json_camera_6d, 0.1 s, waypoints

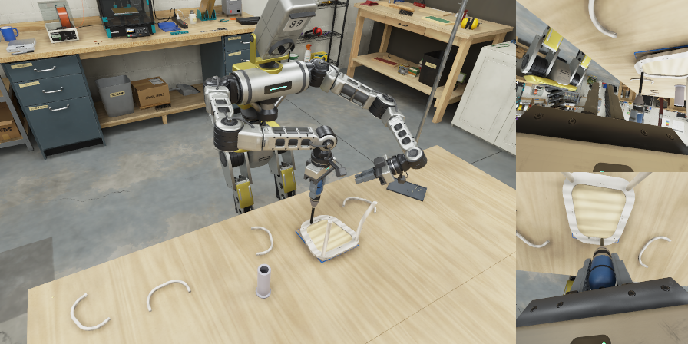R 197 66 1135, -2 80 60, -66 44 -61, 35. L 377 25 1257, -81 35 47, -20 58 -79, 13. Base. Camera 907, 2 -80 -60
{"right": {"position": [0.197, 0.066, 1.135], "rotation": [0.748, 0.410, -0.523, -0.664, 0.438, -0.606], "gripper": 0.035}, "left": {"position": [0.377, 0.025, 1.257], "rotation": [0.549, 0.733, 0.403, -0.202, 0.584, -0.787], "gripper": 0.013}, "base": [0.000, 0.000, 0.000]}

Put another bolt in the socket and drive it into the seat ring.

{"right": {"position": [0.196, 0.069, 1.138], "rotation": [0.747, 0.405, -0.527, -0.665, 0.439, -0.604], "gripper": 0.025}, "left": {"position": [0.377, 0.026, 1.257], "rotation": [0.544, 0.733, 0.409, -0.195, 0.585, -0.787], "gripper": 0.013}, "base": [0.000, 0.000, 0.000]}
